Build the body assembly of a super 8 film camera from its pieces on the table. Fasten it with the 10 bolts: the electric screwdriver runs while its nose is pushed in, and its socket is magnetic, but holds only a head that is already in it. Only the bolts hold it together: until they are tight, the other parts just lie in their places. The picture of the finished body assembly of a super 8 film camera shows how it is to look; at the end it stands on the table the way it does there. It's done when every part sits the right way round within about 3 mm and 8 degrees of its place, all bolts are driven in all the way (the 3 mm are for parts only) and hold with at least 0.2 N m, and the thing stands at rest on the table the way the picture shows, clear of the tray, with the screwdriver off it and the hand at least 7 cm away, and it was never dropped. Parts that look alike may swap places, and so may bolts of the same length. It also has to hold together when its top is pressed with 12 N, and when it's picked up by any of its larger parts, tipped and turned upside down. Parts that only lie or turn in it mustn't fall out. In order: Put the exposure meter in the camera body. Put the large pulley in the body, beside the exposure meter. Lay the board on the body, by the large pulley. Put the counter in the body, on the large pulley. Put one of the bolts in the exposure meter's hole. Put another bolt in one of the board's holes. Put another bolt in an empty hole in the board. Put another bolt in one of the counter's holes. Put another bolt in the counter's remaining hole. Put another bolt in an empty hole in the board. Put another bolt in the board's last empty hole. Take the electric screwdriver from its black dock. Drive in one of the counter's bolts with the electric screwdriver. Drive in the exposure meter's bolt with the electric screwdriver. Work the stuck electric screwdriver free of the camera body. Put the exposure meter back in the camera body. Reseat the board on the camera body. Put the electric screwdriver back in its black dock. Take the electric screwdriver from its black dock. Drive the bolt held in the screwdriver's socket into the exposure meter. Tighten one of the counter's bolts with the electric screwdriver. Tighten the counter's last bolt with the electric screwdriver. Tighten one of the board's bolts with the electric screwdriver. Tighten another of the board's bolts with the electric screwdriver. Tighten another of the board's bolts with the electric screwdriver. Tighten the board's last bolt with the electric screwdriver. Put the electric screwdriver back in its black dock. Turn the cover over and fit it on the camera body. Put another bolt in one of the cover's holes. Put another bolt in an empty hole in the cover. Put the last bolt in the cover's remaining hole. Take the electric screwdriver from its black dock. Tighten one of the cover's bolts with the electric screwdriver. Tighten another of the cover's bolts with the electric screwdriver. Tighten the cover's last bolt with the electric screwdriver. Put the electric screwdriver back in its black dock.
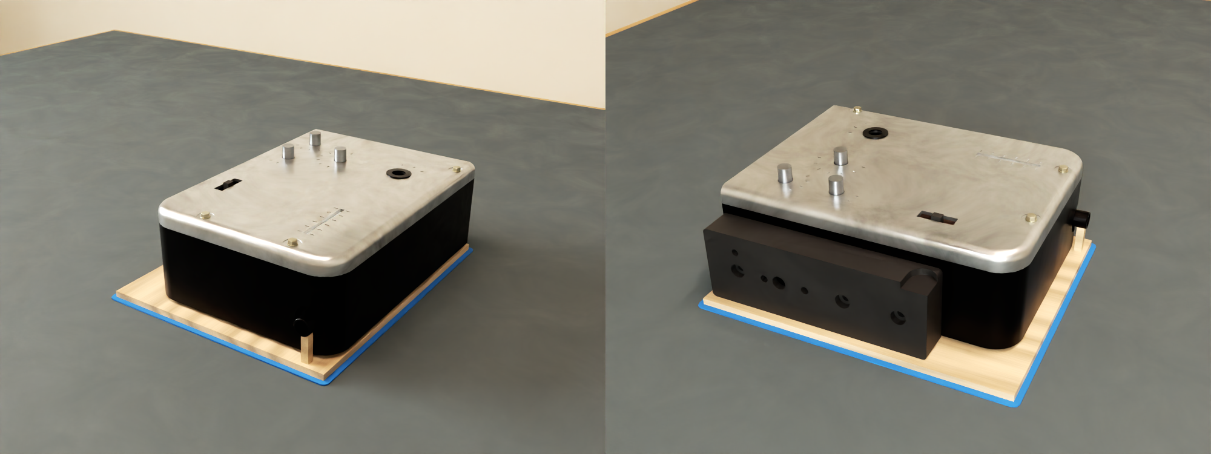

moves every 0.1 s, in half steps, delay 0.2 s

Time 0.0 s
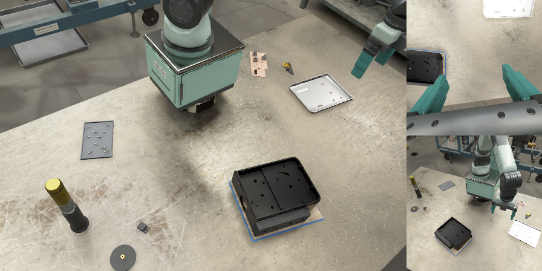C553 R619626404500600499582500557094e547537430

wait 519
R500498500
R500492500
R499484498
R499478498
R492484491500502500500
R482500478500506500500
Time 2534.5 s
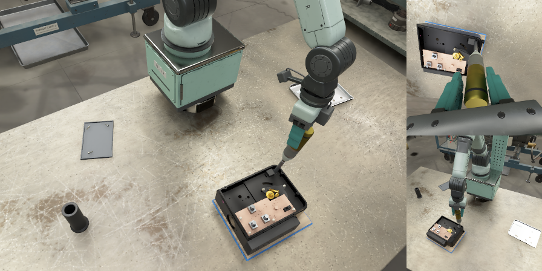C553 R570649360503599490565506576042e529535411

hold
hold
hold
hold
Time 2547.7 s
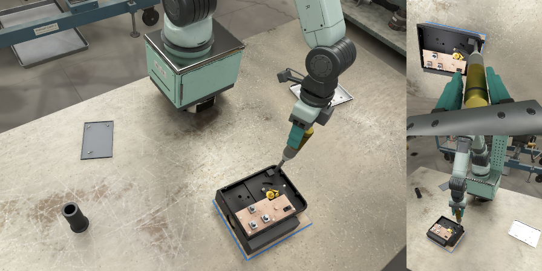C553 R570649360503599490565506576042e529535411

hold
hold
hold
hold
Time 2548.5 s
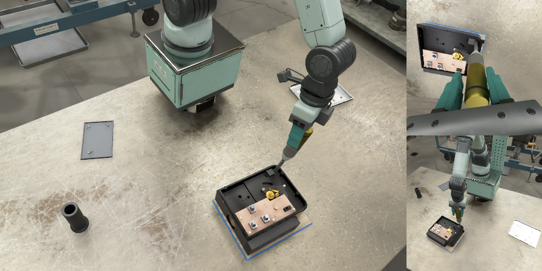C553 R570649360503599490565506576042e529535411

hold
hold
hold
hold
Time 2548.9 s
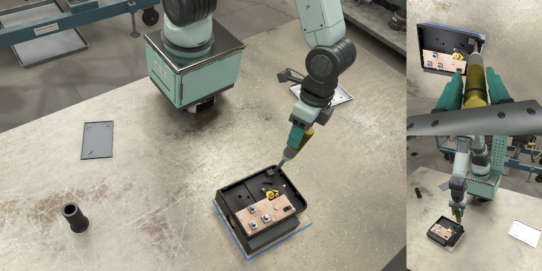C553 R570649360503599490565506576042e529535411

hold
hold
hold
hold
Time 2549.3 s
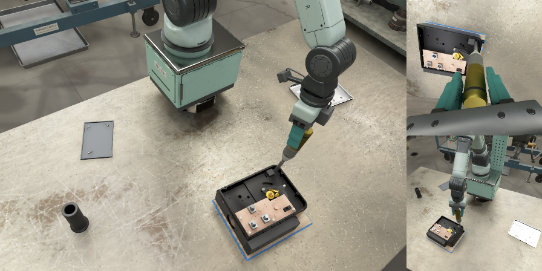C553 R570649360503599490565506576042e529535411

hold
hold
hold
hold
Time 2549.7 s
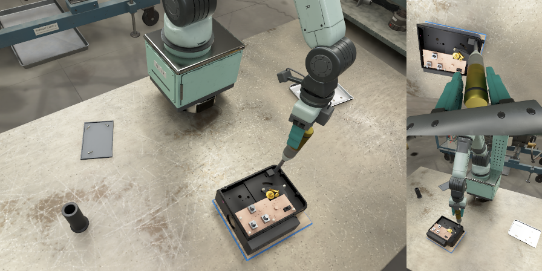C553 R570649360503599490565506576042e529535411

hold
hold
hold
hold
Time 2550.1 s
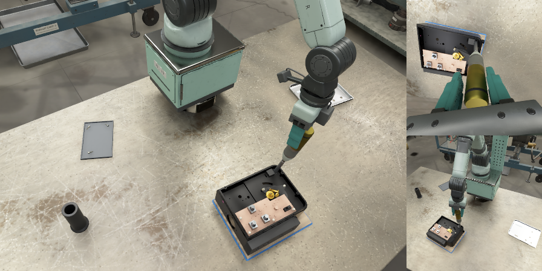C553 R570649360503599490565506576042e529535411

hold
hold
hold
hold
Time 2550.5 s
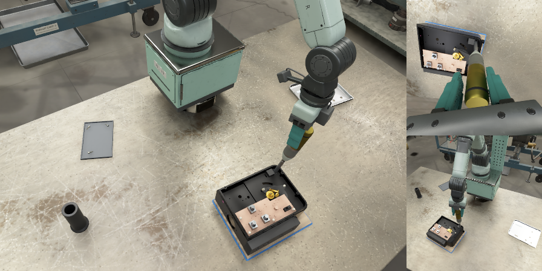C553 R570649360503599490565506576042e529535411

hold
hold
hold
hold
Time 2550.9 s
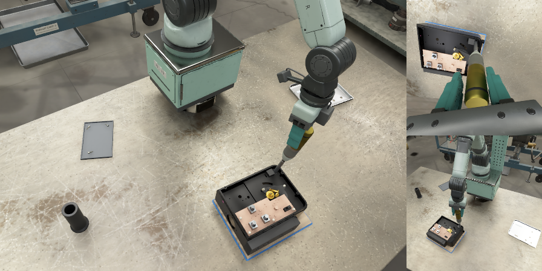C553 R570649360503599490565506576042e529535411

hold
hold
hold
hold
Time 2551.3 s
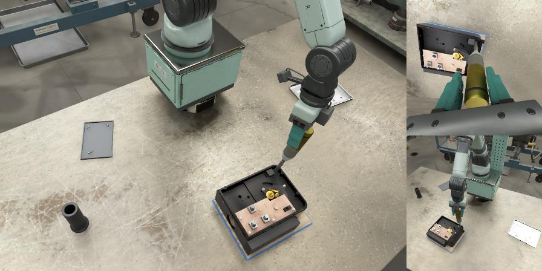C553 R570649360503599490565506576042e529535411

hold
hold
hold
hold
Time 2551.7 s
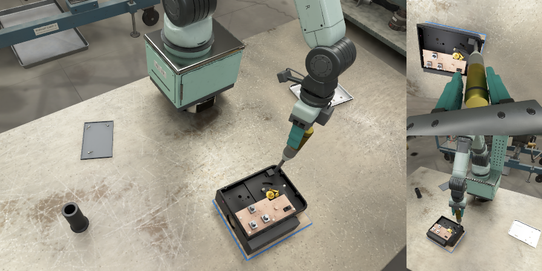C553 R570649360503599490565506576042e529535411

hold
hold
hold
hold
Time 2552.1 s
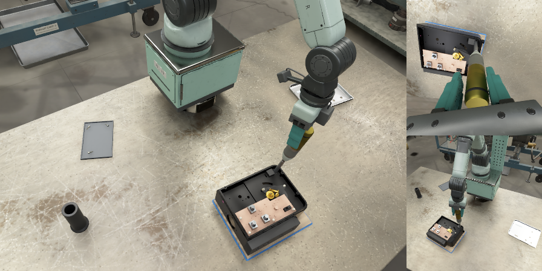C553 R570649360503599490565506576042e529535411

hold
hold
hold
hold
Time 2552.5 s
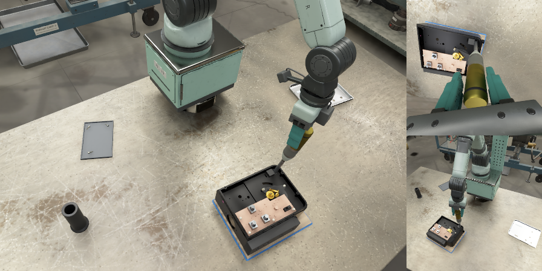C553 R570649360503599490565506576042e529535411

hold
hold
hold
hold
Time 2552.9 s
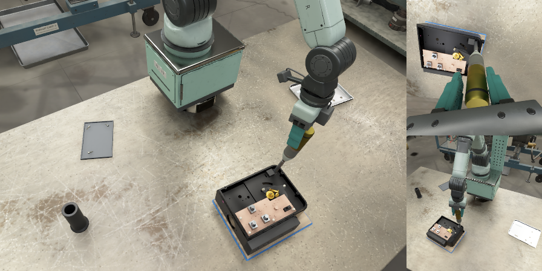C553 R570649360503599490565506576042e529535411

hold
hold
hold
hold
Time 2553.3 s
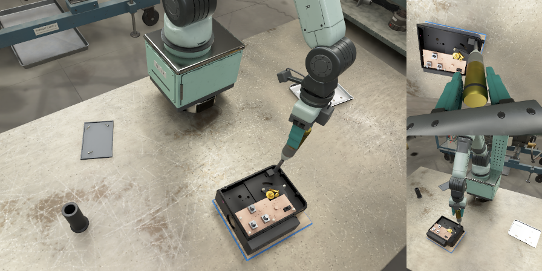C553 R570649360503599490565506576042e529535411

hold
hold
hold
hold
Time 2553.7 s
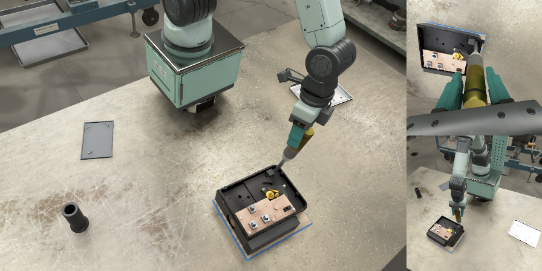C553 R570649360503599490565506576042e529535411

hold
hold
hold
hold
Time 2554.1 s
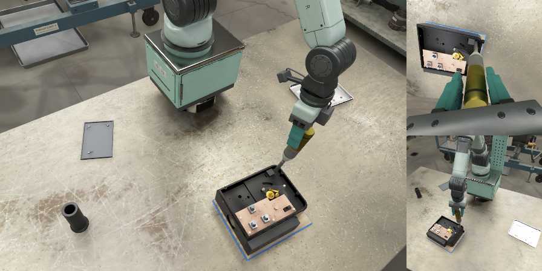C553 R570649360503599490565506576042e529535411

hold
hold
hold
hold
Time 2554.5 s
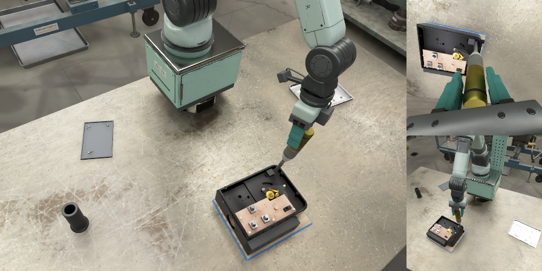C553 R570649360503599490565506576042e529535411

hold
hold
hold
hold
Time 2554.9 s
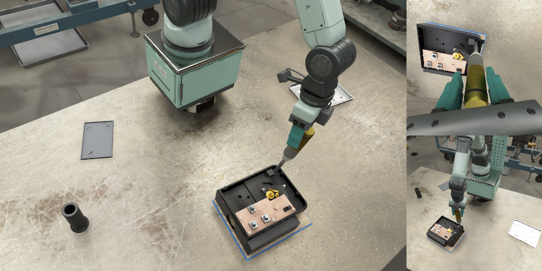C553 R570649360503599490565506576042e529535411

hold
hold
hold
hold
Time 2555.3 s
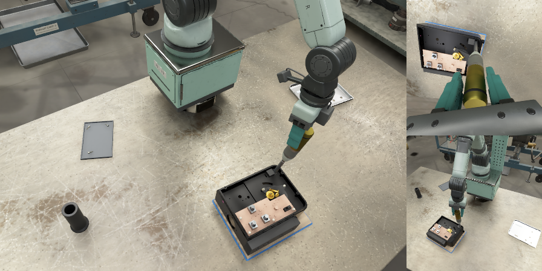C553 R570649360503599490565506576042e529535411

hold
hold
hold
hold
hold
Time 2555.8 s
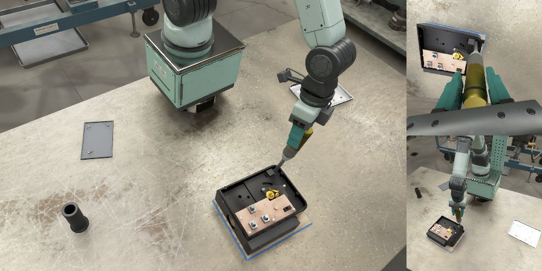C553 R570649360503599490565506576042e529535411

hold
hold
hold
hold
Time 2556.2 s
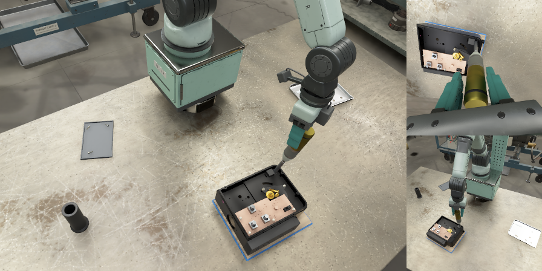C553 R570649360503599490565506576042e529535411

hold
hold
hold
R500502500503500501500
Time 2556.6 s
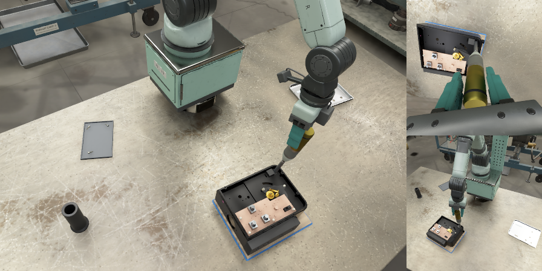C553 R570649360503599490565506576042e529535411

R500504500504500502500
R500508500505500504500
R500508500508500505500
R501508502508500505500
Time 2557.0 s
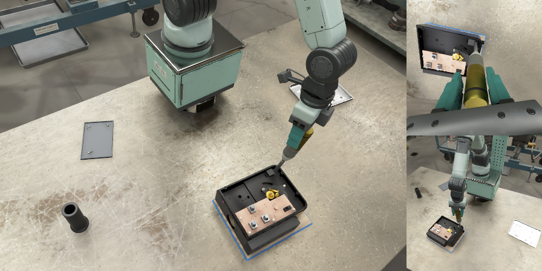C553 R570649360502600491565506576042e529535410

R501508502506500506500
R501508502506500506500
R500510500508500505500
R500510500507500503500
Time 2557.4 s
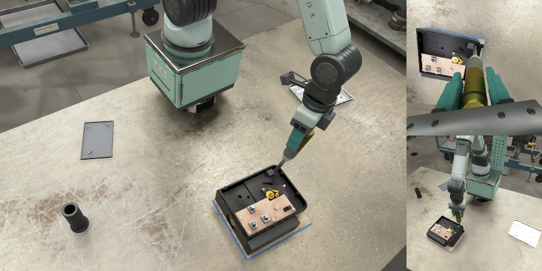C553 R570651360498600496564504577042e531538408

R500508500505500504500
R501508502506500506500
R501508502508500505500
R500508500508500505500
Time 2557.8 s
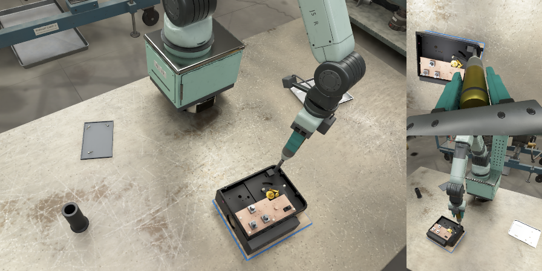C553 R570653361494600501564503577042e534540405

R499508498506500506500
R500508500505500504500
hold
hold
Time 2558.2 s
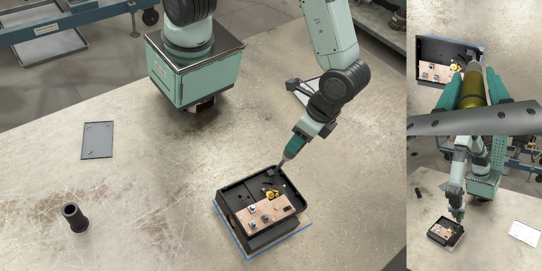C553 R570655361490599506564501577042e535543402

hold
hold
hold
hold
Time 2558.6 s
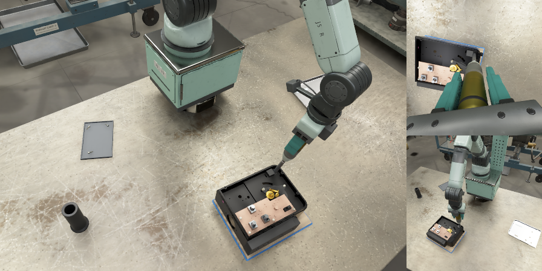C553 R570655361490599507564501577042e535543402

hold
hold
hold
hold
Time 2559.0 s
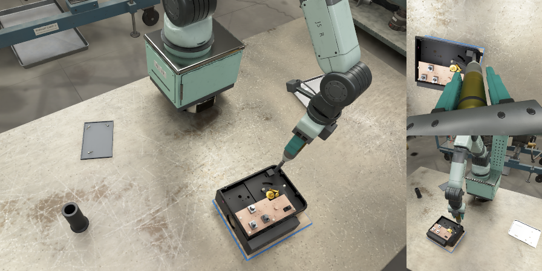C553 R570655361490599507564501577042e535543402

hold
hold
hold
hold
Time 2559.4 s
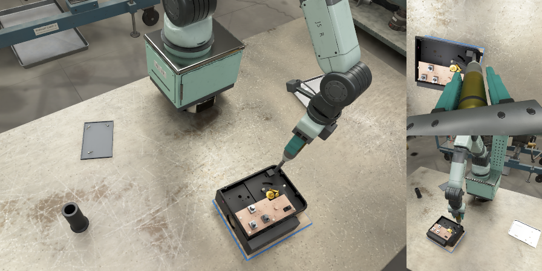C553 R570655361490599507564501577042e535543402

hold
hold
hold
hold
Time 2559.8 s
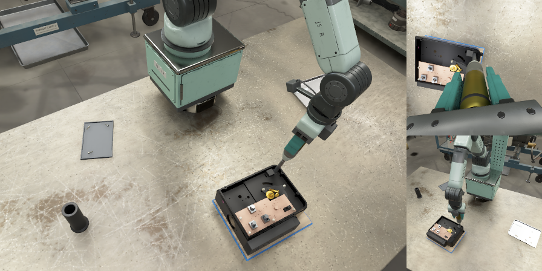C553 R570655361490599507564501577042e535543402

hold
hold
hold
hold
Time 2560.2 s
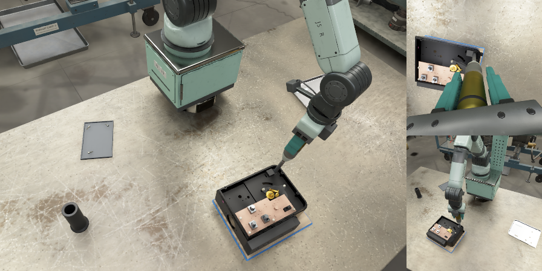C553 R570655361490599507564501577042e535543402

hold
hold
hold
hold
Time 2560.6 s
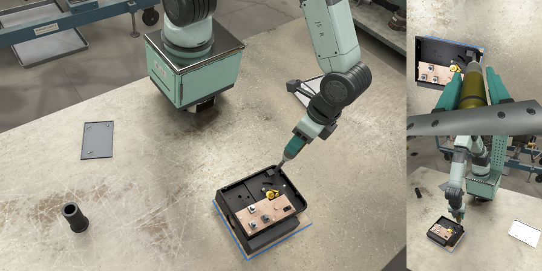C553 R570655361490599507564501577042e535543402

hold
hold
R500500500500500500460
R500500500500500500460
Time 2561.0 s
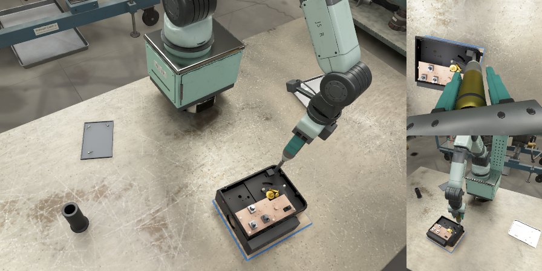C553 R570655361490599507564501577042e535543402

R500502500500500500460
hold
hold
hold
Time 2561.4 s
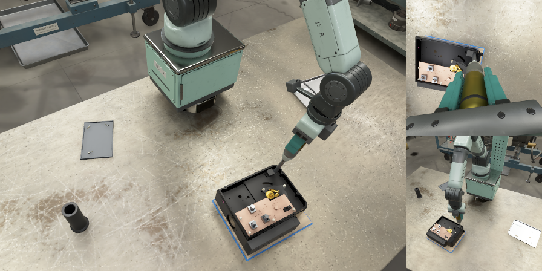C553 R570655361490599507564501577035e535543402

hold
hold
hold
hold
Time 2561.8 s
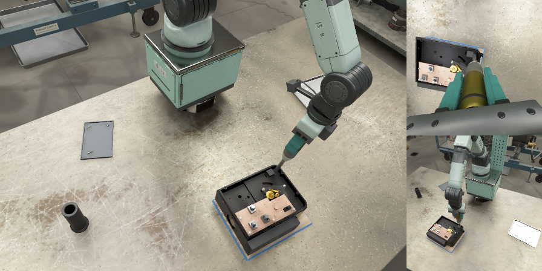C553 R570655361490599507564501577034e535543402

hold
hold
hold
hold
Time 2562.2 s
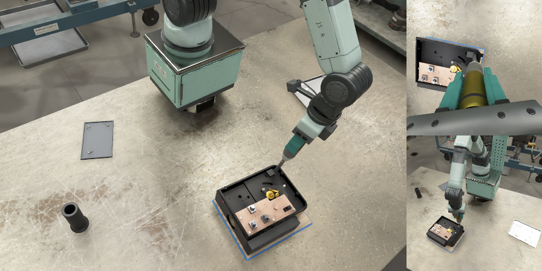C553 R570655361489599508564501577034e536543402

hold
hold
hold
hold
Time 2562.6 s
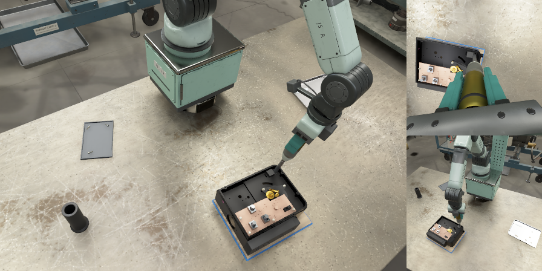C553 R570655361489599508564501577034e536543402

hold
hold
R503502501
hold
